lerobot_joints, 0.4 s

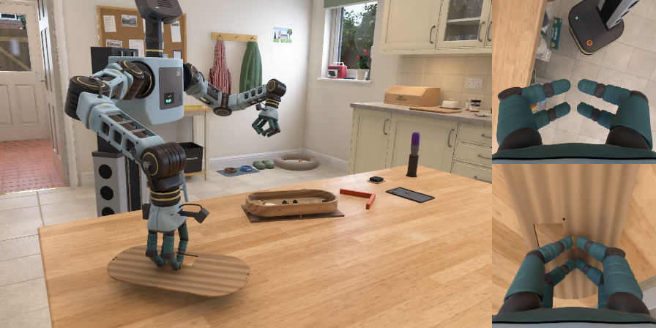R joints 53 81 -73 62 96 -70 70, 394 -628 824, 2 2 -100, -2 -100 -2, 1, tips 18 -7 130, 19 10 131, -19 8 129, -19 -1 128. L joints 27 56 -18 107 85 -110 3, 402 290 933, -17 -30 -94, -86 50 0, 8, tips 19 12 109, 19 -12 109, -19 -12 109, -19 12 109. Torso joints 690. Base. Camera 724 -1307 1228, -23 94 -25, 97 25 2
{"right_j1.pos": 53.3, "right_j2.pos": 81.4, "right_j3.pos": -73.1, "right_j4.pos": 62.0, "right_j5.pos": 96.4, "right_j6.pos": -69.7, "right_j7.pos": 69.8, "right_grip.pos": 1, "right_thumb_x.pos": 18.5, "right_thumb_y.pos": -7.3, "right_thumb_z.pos": 129.8, "right_index_x.pos": 18.6, "right_index_y.pos": 9.6, "right_index_z.pos": 130.7, "right_middle_x.pos": -18.6, "right_middle_y.pos": 8.0, "right_middle_z.pos": 128.8, "right_ring_x.pos": -18.6, "right_ring_y.pos": -1.3, "right_ring_z.pos": 128.1, "left_j1.pos": 26.7, "left_j2.pos": 56.0, "left_j3.pos": -17.5, "left_j4.pos": 107.3, "left_j5.pos": 85.1, "left_j6.pos": -110.3, "left_j7.pos": 3.0, "left_grip.pos": 7, "left_thumb_x.pos": 18.6, "left_thumb_y.pos": 12.0, "left_thumb_z.pos": 109.1, "left_index_x.pos": 18.6, "left_index_y.pos": -11.9, "left_index_z.pos": 109.4, "left_middle_x.pos": -18.6, "left_middle_y.pos": -12.3, "left_middle_z.pos": 108.6, "left_ring_x.pos": -18.6, "left_ring_y.pos": 12.1, "left_ring_z.pos": 108.7, "t1.pos": 690.3, "forward.pos": 0.0, "left.pos": 0.0, "turn_left.pos": 0.0}

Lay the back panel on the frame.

{"right_j1.pos": 54.3, "right_j2.pos": 82.3, "right_j3.pos": -72.3, "right_j4.pos": 62.8, "right_j5.pos": 96.0, "right_j6.pos": -71.6, "right_j7.pos": 70.0, "right_grip.pos": 0, "right_thumb_x.pos": 18.5, "right_thumb_y.pos": 19.3, "right_thumb_z.pos": 111.9, "right_index_x.pos": 18.6, "right_index_y.pos": -30.9, "right_index_z.pos": 97.9, "right_middle_x.pos": -18.6, "right_middle_y.pos": -26.7, "right_middle_z.pos": 101.8, "right_ring_x.pos": -18.6, "right_ring_y.pos": 30.7, "right_ring_z.pos": 100.1, "left_j1.pos": 26.7, "left_j2.pos": 56.0, "left_j3.pos": -17.5, "left_j4.pos": 107.3, "left_j5.pos": 85.1, "left_j6.pos": -110.3, "left_j7.pos": 3.0, "left_grip.pos": 7, "left_thumb_x.pos": 18.6, "left_thumb_y.pos": 12.0, "left_thumb_z.pos": 109.1, "left_index_x.pos": 18.6, "left_index_y.pos": -12.4, "left_index_z.pos": 108.9, "left_middle_x.pos": -18.6, "left_middle_y.pos": -12.3, "left_middle_z.pos": 108.7, "left_ring_x.pos": -18.6, "left_ring_y.pos": 12.1, "left_ring_z.pos": 108.8, "t1.pos": 690.3, "forward.pos": -0.1, "left.pos": -0.2, "turn_left.pos": 0.0}
